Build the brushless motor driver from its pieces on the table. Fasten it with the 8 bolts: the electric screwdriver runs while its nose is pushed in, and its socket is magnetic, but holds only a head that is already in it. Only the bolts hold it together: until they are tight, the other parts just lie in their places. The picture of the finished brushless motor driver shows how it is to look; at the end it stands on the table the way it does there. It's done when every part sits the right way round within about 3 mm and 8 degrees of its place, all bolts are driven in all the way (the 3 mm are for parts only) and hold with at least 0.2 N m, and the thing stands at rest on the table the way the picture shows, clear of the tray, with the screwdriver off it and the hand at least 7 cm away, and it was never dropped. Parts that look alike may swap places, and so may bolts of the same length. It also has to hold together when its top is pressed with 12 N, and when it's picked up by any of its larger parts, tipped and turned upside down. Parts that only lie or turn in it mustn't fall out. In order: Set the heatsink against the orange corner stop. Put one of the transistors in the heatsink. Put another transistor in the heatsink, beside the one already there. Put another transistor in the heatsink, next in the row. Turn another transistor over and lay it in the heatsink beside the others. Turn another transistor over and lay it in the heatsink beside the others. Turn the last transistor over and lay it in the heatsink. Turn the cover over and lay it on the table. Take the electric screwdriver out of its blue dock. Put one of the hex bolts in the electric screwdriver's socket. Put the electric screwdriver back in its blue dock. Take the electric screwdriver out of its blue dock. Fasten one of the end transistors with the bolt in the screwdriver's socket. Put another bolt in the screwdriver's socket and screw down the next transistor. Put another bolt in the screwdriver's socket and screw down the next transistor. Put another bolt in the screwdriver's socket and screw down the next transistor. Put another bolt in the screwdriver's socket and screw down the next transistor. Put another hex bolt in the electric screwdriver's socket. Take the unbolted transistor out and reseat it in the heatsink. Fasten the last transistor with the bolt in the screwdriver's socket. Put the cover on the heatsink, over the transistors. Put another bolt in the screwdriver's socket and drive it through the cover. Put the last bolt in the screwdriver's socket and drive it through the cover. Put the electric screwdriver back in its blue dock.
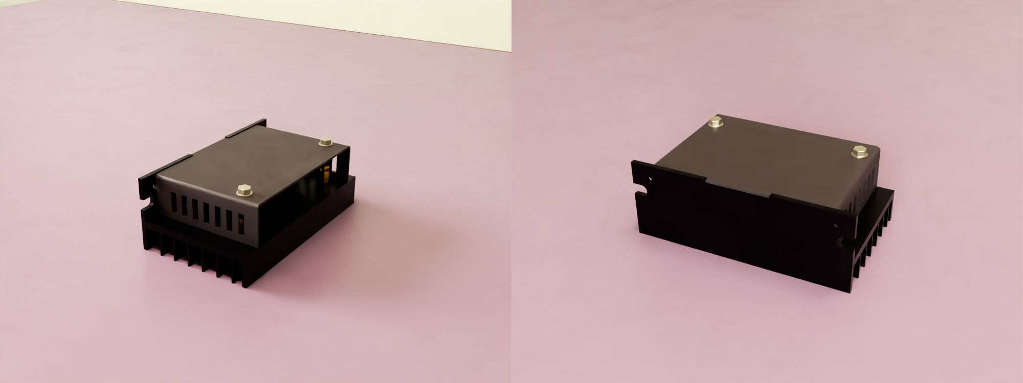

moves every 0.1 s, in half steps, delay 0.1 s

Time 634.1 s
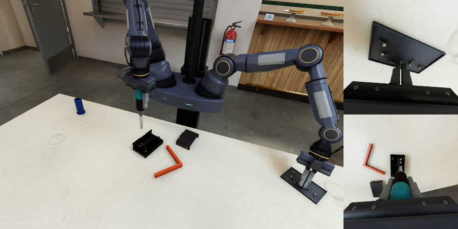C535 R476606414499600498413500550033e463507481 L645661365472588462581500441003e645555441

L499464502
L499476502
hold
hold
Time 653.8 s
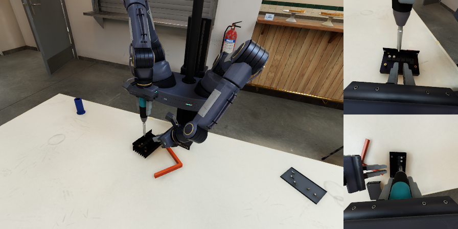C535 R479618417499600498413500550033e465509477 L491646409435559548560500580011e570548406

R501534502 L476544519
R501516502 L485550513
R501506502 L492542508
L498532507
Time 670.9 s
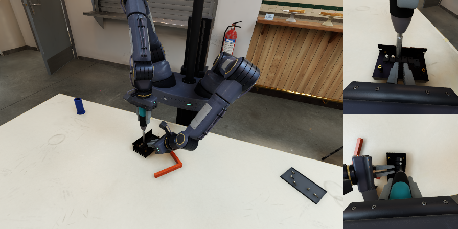C535 R478629417499600498413500550033e466513470 L485658413434557549560500580011e565561402

hold
hold
hold
hold
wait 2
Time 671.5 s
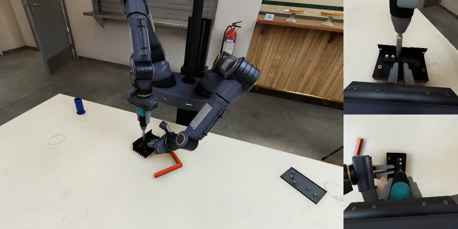C535 R478629417499600498413500550033e466513470 L485658413434557549560500580011e565561402

hold
hold
hold
hold
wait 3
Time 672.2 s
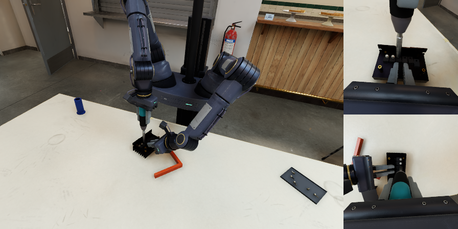C535 R478629417499600498413500550033e466513470 L485658413434557549560500580011e565561402

hold
hold
hold
hold
hold
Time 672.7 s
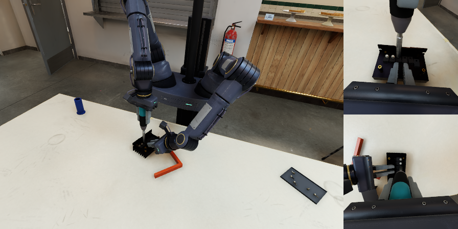C535 R478629417499600498413500550033e466513470 L485658413434557549560500580011e565561402

hold
hold
hold
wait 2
R503500503
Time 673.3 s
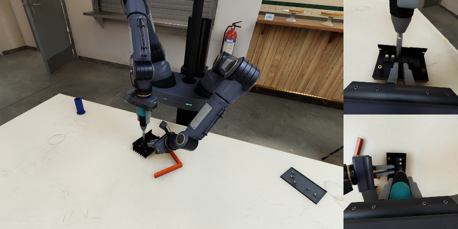C535 R478629417499600498413500550033e466513470 L485658413434557549560500580011e565561402

hold
R501498504
R501498502
R501496502
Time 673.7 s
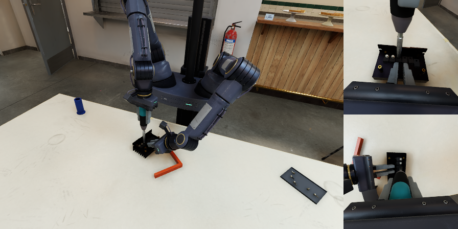C535 R478628417499600498413500550033e466513471 L485658413434557549560500580011e565561402

R501494502
hold
hold
hold
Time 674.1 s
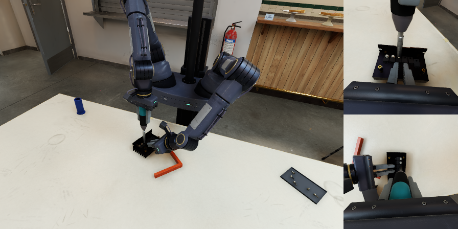C535 R478628417499600498413500550033e466513471 L485658413434557549560500580011e565561402

hold
hold
hold
hold
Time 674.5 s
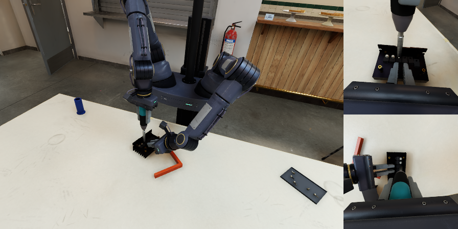C535 R478628417499600498413500550033e466513471 L485658413434557549560500580011e565561402

hold
hold
hold
hold
hold
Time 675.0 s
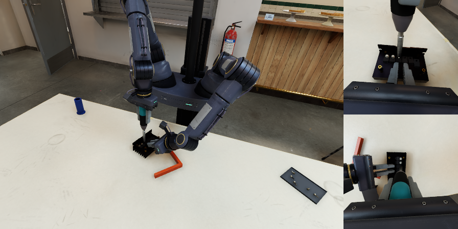C535 R478628417499600498413500550033e466513471 L485658413434557549560500580011e565561402

hold
hold
hold
hold
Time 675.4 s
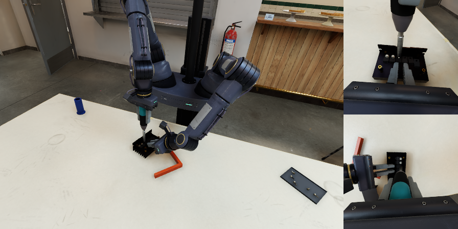C535 R478628417499600498413500550033e466513471 L485658413434557549560500580011e565561402

hold
hold
hold
hold
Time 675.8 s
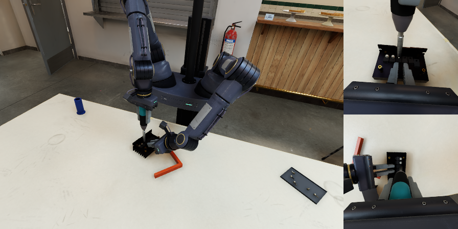C535 R478628417499600498413500550033e466513471 L485658413434557549560500580011e565561402

hold
hold
hold
hold
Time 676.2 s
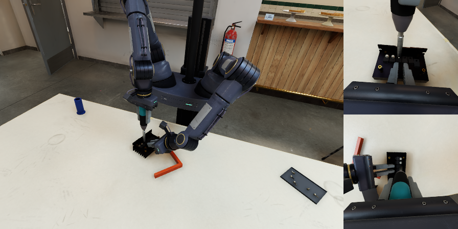C535 R478628417499600498413500550033e466513471 L485658413434557549560500580011e565561402

hold
hold
hold
hold
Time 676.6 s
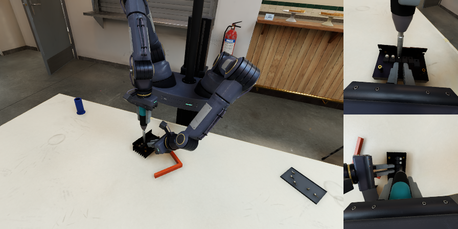C535 R478628417499600498413500550033e466513471 L485658413434557549560500580011e565561402

hold
hold
hold
hold
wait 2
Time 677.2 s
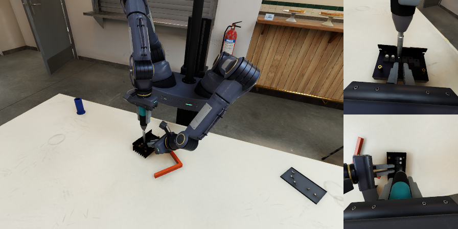C535 R478628417499600498413500550033e466513471 L485658413434557549560500580011e565561402

hold
hold
hold
hold
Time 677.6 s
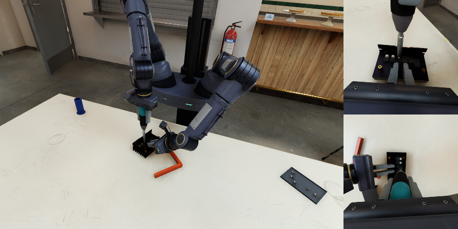C535 R478628417499600498413500550033e466513471 L485658413434557549560500580011e565561402

hold
hold
hold
hold
hold
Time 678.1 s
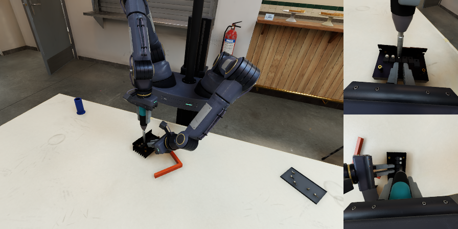C535 R478628417499600498413500550033e466513471 L485658413434557549560500580011e565561402

hold
hold
hold
hold
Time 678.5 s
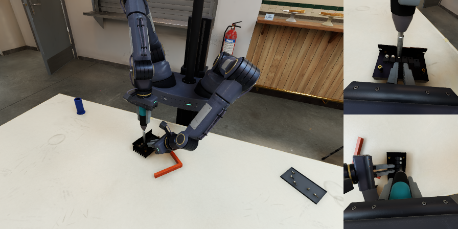C535 R478628417499600498413500550033e466513471 L485658413434557549560500580011e565561402

hold
hold
hold
hold
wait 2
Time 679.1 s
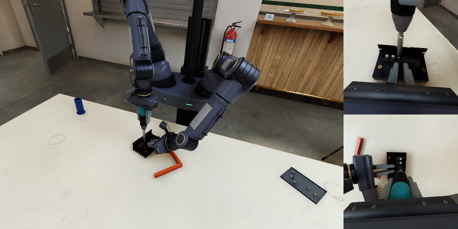C535 R478628417499600498413500550033e466513471 L485658413434557549560500580011e565561402

hold
hold
hold
hold
R502498499
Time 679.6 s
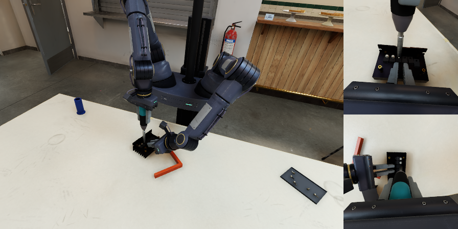C535 R478628417499600498413500550033e466513471 L485658413434557549560500580011e565561402

hold
hold
R501498502
hold
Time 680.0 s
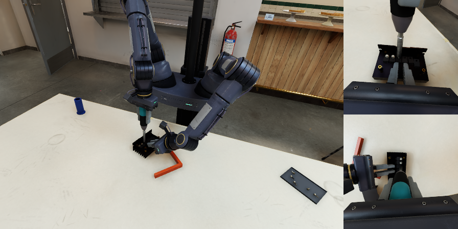C535 R479628417499600498413500550033e466513470 L485658413434557549560500580011e565561402

R501500502
hold
hold
R499498502
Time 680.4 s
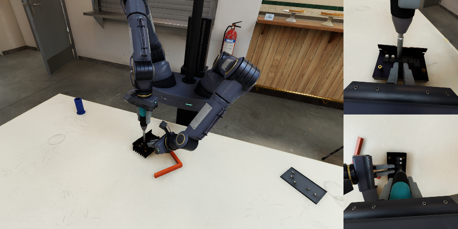C535 R479629417499600498413500550033e466513470 L485658413434557549560500580011e565561402

R499500502
hold
R501498502 L501498502500500500500
hold
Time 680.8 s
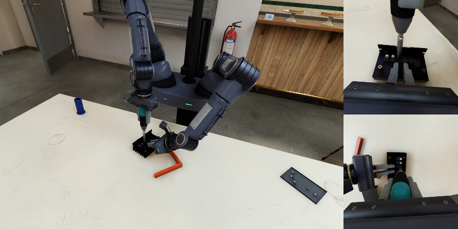C535 R479629417499600498413500550033e466513470 L485658413434557549560500580011e565561402

hold
hold
hold
hold
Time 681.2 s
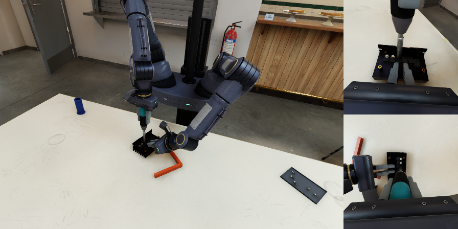C535 R479629417499600498413500550033e466513470 L485658413434557549560500580011e566561402

hold
hold
hold
hold
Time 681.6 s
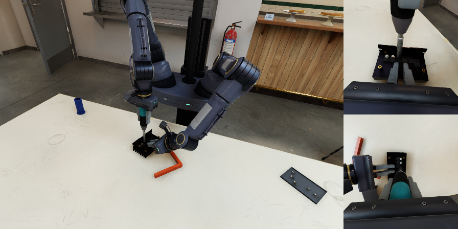C535 R479629417499600498413500550033e466513470 L485658413434557549560500580011e566561402

hold
hold
hold
hold
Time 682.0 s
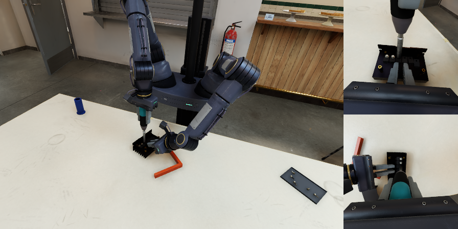C535 R479629417499600498413500550033e466513470 L485658413434557549560500580011e566561402

hold
hold
hold
hold
hold
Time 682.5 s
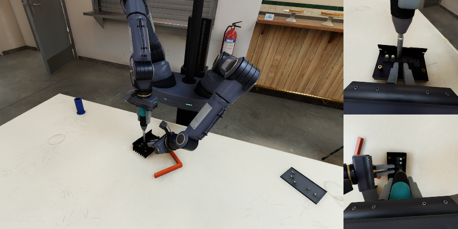C535 R479629417499600498413500550033e466513470 L485658413434557549560500580011e566561402

hold
hold
hold
hold
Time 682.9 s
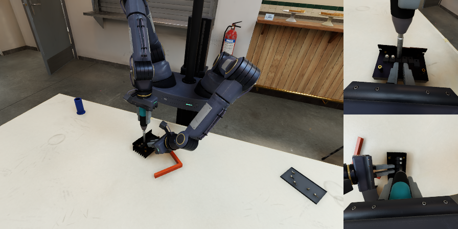C535 R479629417499600498413500550033e466513470 L485658413434557549560500580011e566561402

hold
hold
hold
hold
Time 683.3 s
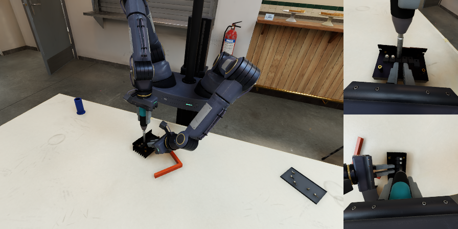C535 R479629417499600498413500550033e466513470 L485658413434557549560500580011e566561402

hold
hold
hold
hold
hold
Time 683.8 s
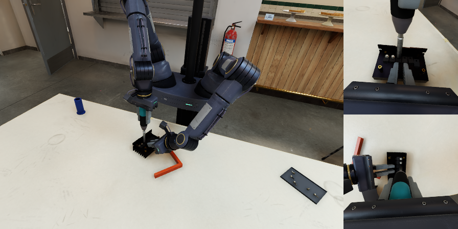C535 R479629417499600498413500550033e466513470 L485658413434557549560500580011e566561402

hold
hold
hold
hold
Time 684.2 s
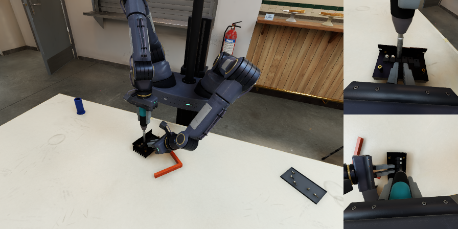C535 R479629417499600498413500550033e466513470 L485658413434557549560500580011e566561402

hold
hold
hold
hold
hold
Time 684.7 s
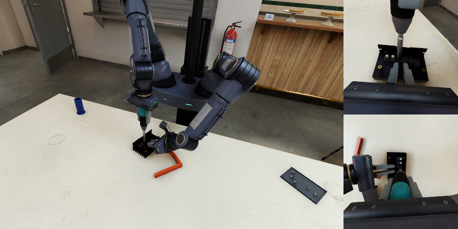C535 R479629417499600498413500550033e466513470 L485658413434557549560500580011e566561402

hold
L501500502
R498498501 L501502502
L501504502
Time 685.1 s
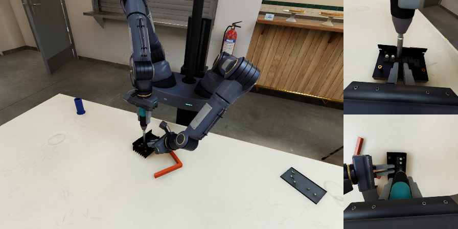C535 R479629417499600498413500550033e466513470 L485658413434557549560500580011e566561402

R501500502
R501502502 L501506502
R501506502
R501508502
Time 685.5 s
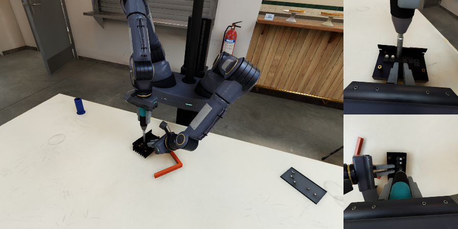C535 R479629417499600498413500550033e466513470 L485658413434556549560500580011e566561402

R501508502
R500508500
hold
hold
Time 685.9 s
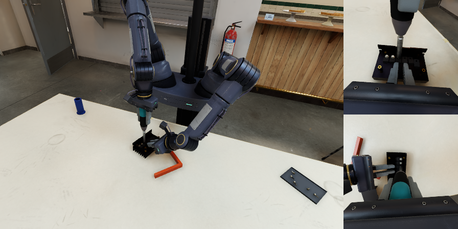C535 R479630417499600498413500550033e466513469 L485658413433556549560500580011e566561401

hold
hold
hold
hold
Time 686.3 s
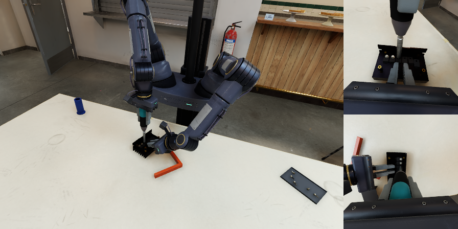C535 R479630417499600499413500550033e466513469 L485658413433556549560500580011e566561401

hold
hold
hold
hold
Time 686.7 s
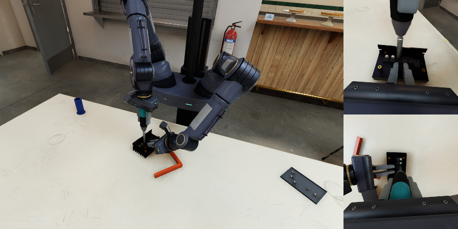C535 R479630417499600499413500550033e466513469 L485658413433556549560500580011e566561401

hold
hold
hold
R501504502
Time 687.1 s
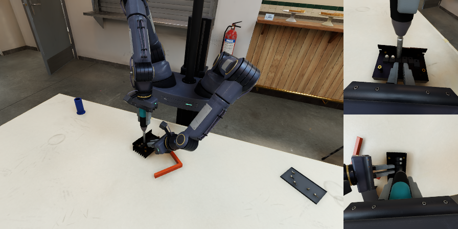C535 R479630417499600499413500550033e466513469 L485658413433556549560500580011e566561401

R501506502
hold
hold
R498506501
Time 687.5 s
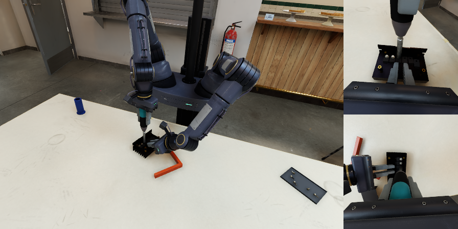C535 R479630417499600498413500550033e466514469 L485658413433556549560500580011e566561401

hold
hold
R501504502
hold
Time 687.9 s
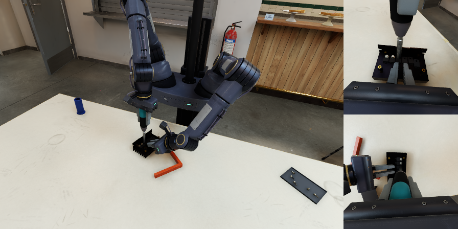C535 R478630417499600499413500550033e466514469 L485658413433556549560500580011e566561401

hold
hold
R499506502
hold
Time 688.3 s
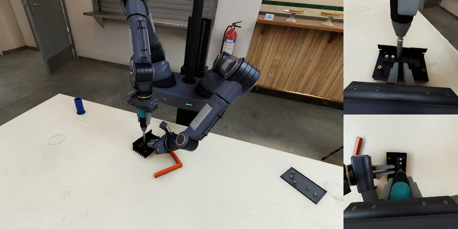C535 R479630417499600498413500550033e466514469 L485658413433556549560500580011e566561401

hold
R501506502
hold
hold
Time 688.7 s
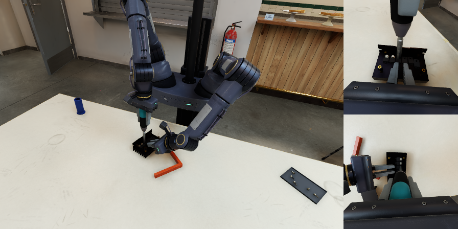C535 R479631417499600498413500549033e466514469 L485658413433556549560500580011e566561401

hold
R500506500
hold
hold
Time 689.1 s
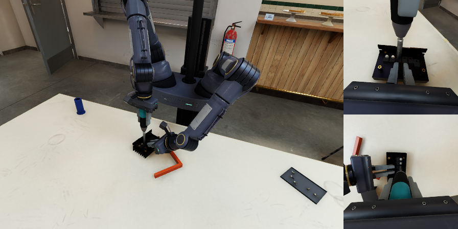C535 R479631417499600498413500550033e466514469 L485658413433556549560500580011e566561401

hold
R498506501
hold
hold
hold
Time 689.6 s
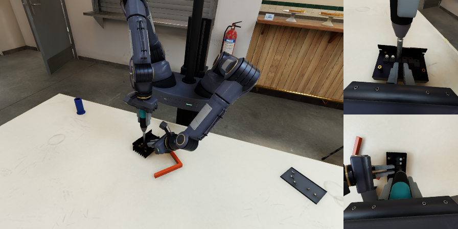C535 R478631417499600499413500550033e466514469 L485658413433556549560500580011e566561401

hold
hold
R501504502
R501498502
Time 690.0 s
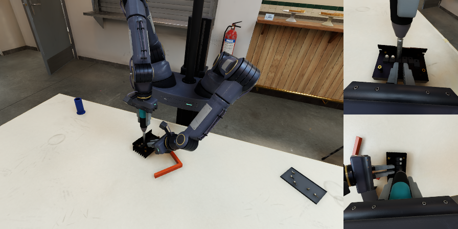C535 R478631417499600499413500550033e466514469 L485658413433556549560500580011e566561401

R499494502
hold
hold
hold
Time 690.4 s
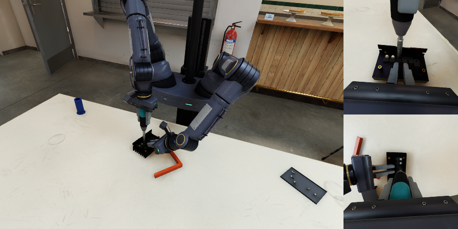C535 R478630417500600498413500550033e466513470 L485658413433556549560500580011e566561401

hold
hold
hold
hold
hold
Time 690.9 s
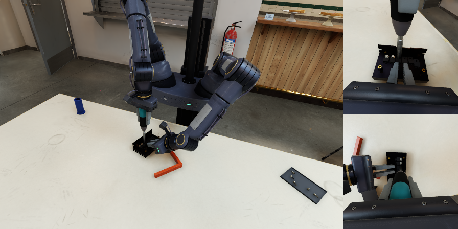C535 R478630417500600498413500550033e466513470 L485658413433556549560500580011e566561401

hold
hold
hold
hold
hold
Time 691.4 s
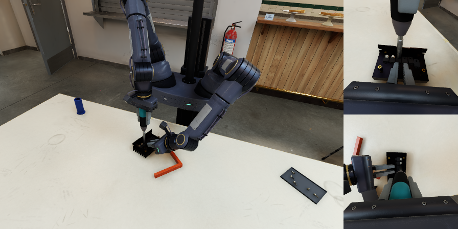C535 R478630417500600498413500550033e466513470 L485658413433556549560500580011e566561401

hold
hold
hold
hold
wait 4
